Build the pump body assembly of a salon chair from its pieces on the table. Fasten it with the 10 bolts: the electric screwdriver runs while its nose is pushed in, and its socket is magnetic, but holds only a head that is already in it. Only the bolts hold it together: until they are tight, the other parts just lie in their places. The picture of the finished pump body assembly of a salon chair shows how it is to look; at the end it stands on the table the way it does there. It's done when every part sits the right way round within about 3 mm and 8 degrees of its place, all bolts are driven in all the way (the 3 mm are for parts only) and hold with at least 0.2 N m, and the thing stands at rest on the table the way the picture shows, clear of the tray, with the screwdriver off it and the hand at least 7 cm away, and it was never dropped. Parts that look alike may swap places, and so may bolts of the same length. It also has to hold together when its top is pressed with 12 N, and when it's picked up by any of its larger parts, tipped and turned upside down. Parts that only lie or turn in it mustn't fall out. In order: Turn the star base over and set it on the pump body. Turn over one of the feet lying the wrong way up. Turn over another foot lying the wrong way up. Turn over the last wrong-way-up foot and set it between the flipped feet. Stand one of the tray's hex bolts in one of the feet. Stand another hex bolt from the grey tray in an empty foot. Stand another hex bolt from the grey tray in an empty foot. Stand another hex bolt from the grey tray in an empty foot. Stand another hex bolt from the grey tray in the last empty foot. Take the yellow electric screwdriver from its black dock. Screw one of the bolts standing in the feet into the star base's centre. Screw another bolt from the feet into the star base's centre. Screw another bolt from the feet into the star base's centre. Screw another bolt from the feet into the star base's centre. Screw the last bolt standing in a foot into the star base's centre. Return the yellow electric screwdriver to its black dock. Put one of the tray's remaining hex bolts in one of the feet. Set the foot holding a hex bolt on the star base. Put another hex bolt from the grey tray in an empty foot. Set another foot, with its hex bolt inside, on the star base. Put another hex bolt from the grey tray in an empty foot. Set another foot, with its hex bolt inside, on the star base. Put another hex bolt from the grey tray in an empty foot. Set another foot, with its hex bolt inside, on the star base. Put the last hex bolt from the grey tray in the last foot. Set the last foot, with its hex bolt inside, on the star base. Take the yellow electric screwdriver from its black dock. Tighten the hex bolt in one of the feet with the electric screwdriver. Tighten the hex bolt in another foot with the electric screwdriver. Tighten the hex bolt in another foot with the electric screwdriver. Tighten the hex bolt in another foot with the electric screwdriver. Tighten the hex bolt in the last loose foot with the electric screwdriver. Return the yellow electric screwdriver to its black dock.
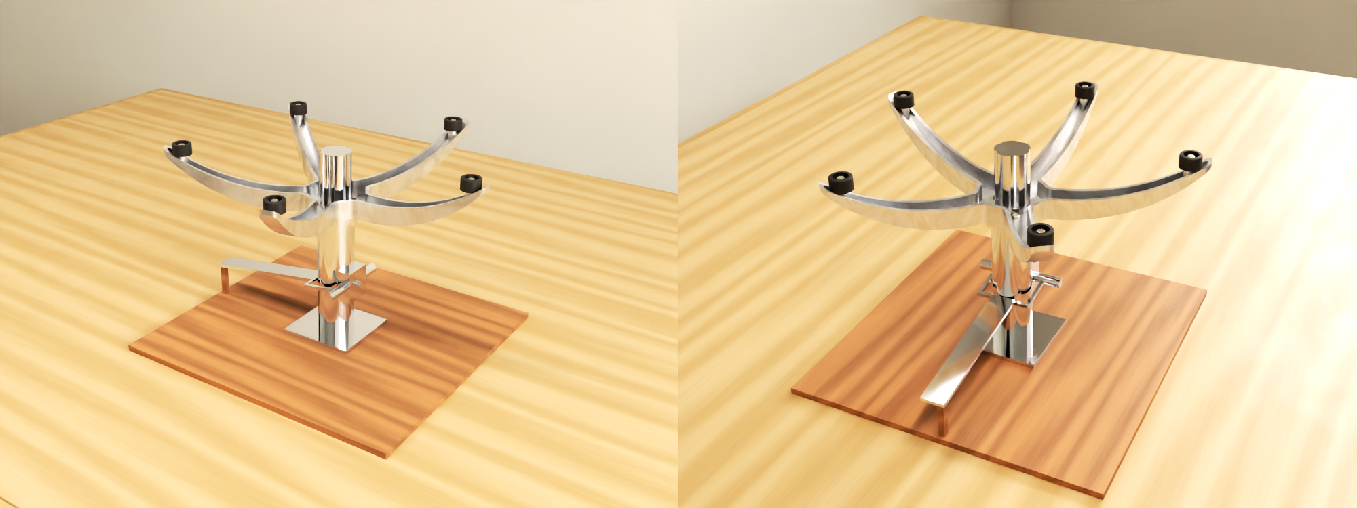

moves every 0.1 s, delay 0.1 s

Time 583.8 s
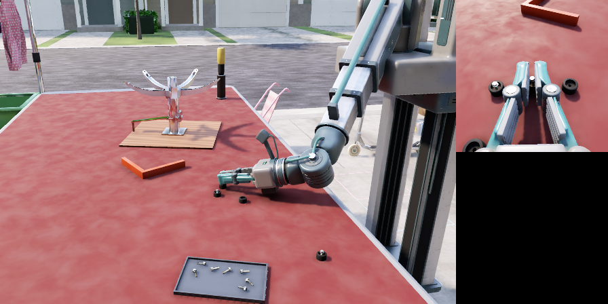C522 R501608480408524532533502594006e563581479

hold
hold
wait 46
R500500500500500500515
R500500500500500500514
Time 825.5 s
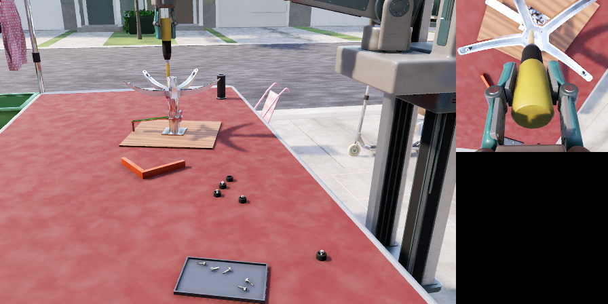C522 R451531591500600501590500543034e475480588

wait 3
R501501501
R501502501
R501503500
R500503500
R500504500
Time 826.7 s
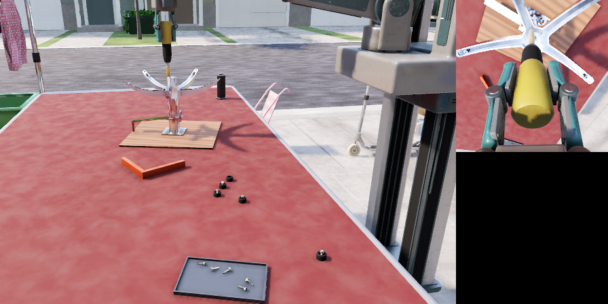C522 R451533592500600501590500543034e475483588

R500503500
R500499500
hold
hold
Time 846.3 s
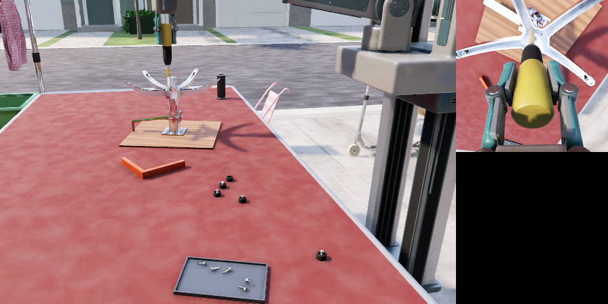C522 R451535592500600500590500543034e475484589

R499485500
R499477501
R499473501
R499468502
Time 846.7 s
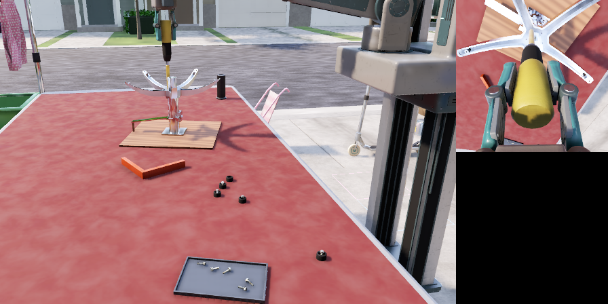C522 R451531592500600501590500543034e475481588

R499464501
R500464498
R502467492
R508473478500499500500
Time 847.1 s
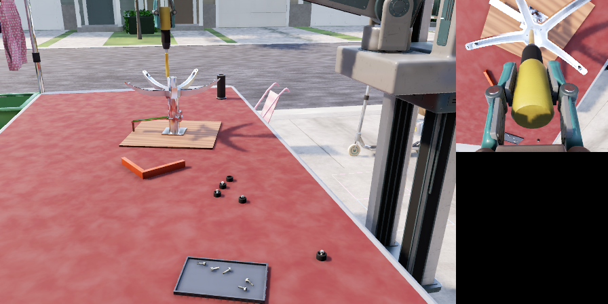C522 R451521592500600501590500543034e474472589

R515479463
R521485450500498500500
R525490442500497500500
R527493438500496500500
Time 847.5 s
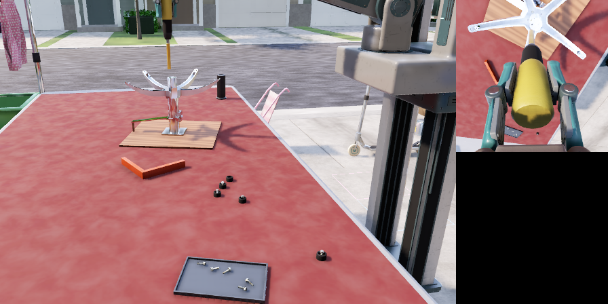C522 R454513583499600501590500543034e478465581

R528495438499496500500
R527497436499496500500
R526499436499496500500
R525499435500496499500
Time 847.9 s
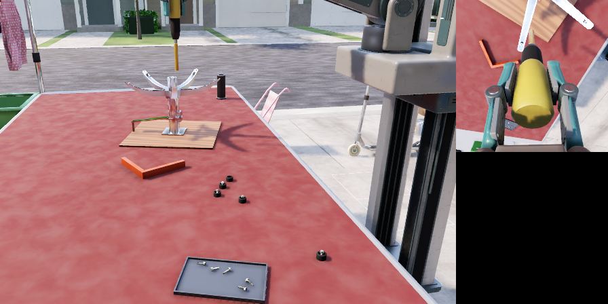C522 R463512563499600501588500547034e486464564

R525499435500495499500
R527499435500495500500
R527502437499495500500
R527507437499495500500
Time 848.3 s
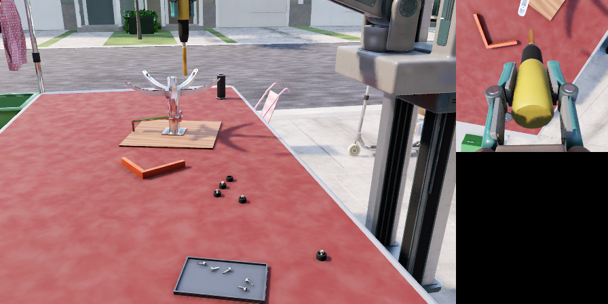C522 R471512543500600501586500552034e494464546

R526513438499495500500
R525521438500495500500
R523528441500495500500
R523534444500495500500
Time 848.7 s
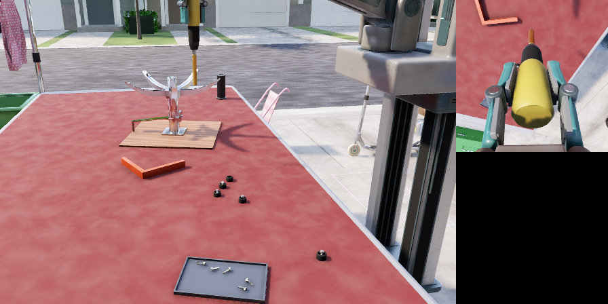C522 R481516521499600501582500557034e504470526

R520538448499495499500
R521542452499496500500
R520545455499496500500
R519547456500496500500
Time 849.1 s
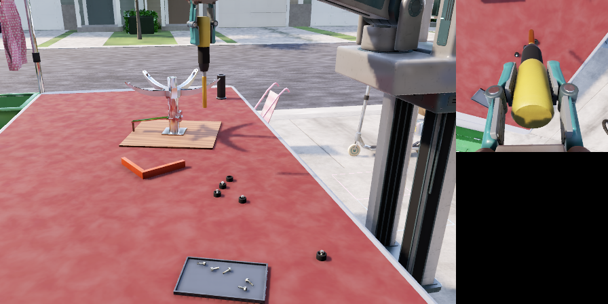C522 R487527506500600501580500561034e508478516

R518547457500496500500
R517545459
R516544464499497500500
R514540469
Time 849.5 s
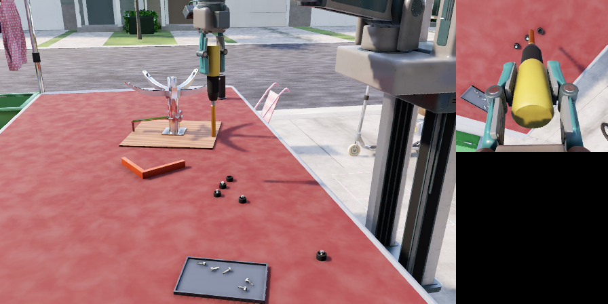C522 R493542492500600501577500564034e514491504

R512537474
R509531480500499500500
R506525487
R503515494
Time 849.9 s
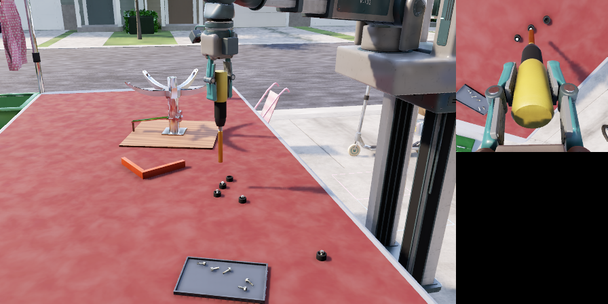C522 R497555483500600501576500565034e517501497

R502507498
hold
hold
hold
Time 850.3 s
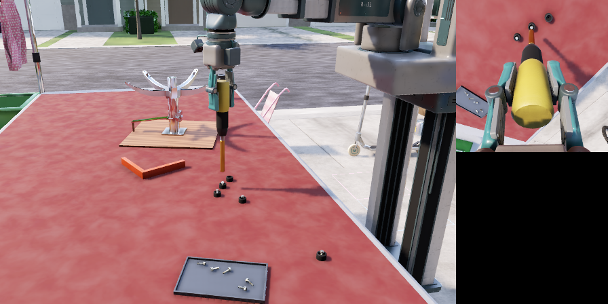C522 R498559482499600501576500566034e518505495

hold
hold
R500499500
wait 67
R500501500
R500505501
R500509501
R500513501
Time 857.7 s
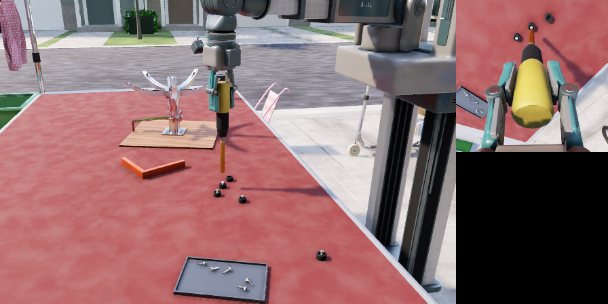C522 R498560482499600501576500566034e518505495

R500514501
R500513500
R500509500
R500506500
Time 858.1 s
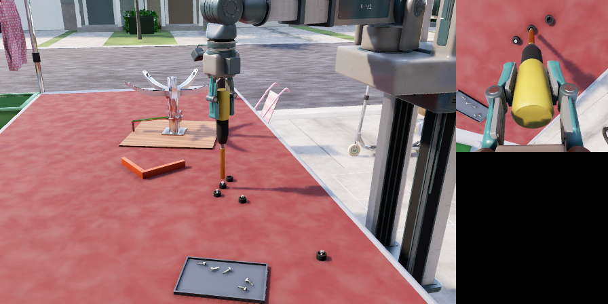C522 R498565482499600501576500566034e518509495

hold
hold
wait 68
R500500500
R500501500
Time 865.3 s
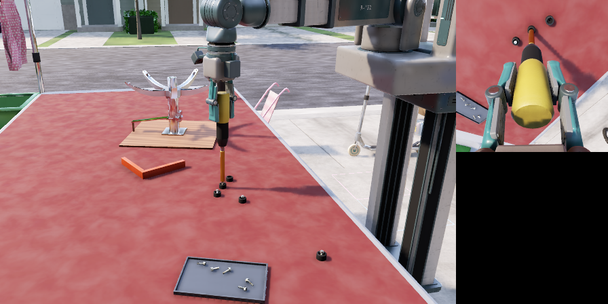C522 R498566482499600501576500566034e518510495

R500503500
hold
R500502500500502500500
R501502501500516500500
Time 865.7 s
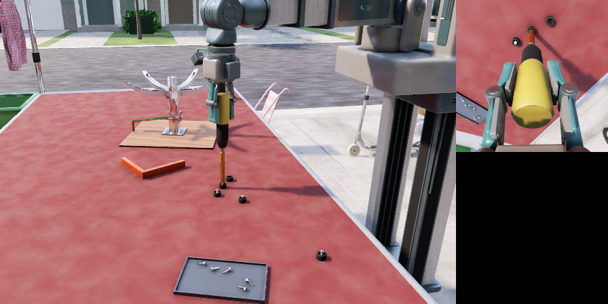C522 R498567482499600501576500566034e518511495

R501501501500531500500
R501500501500544500500
R501500501500550500500
R501500500500552500500
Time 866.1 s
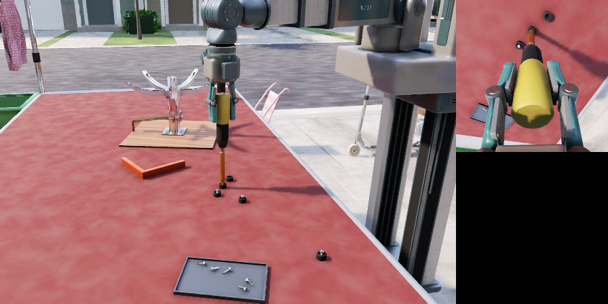C522 R498567482500600501595500532034e518511496

R503500500500553501500
R503500499500553501500
R503500499500547501500
R501500499500520500500
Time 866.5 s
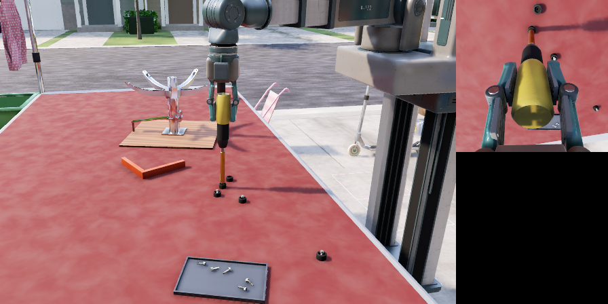C522 R499567482499600501597501475034e519511496

R499500500500489499500
R498500501500465499500
R498500501500453499500
R497500500500449499500
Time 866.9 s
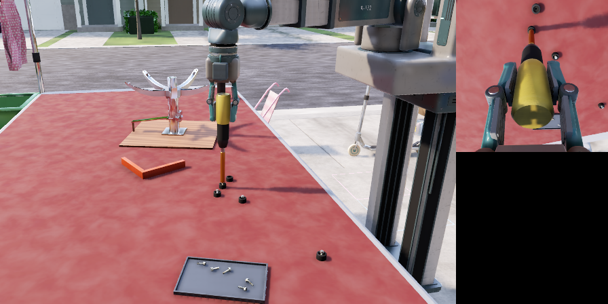C522 R499567482500600501599500489034e519511496

R499500500500448500500
R499499500500448500500
R499499500500450500500
R499499500500463500500
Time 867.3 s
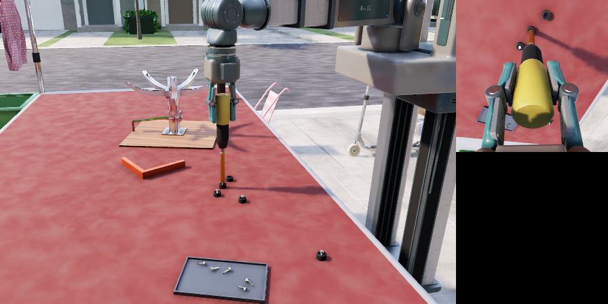C522 R498567482499600501586500551034e518511496

hold
hold
hold
hold
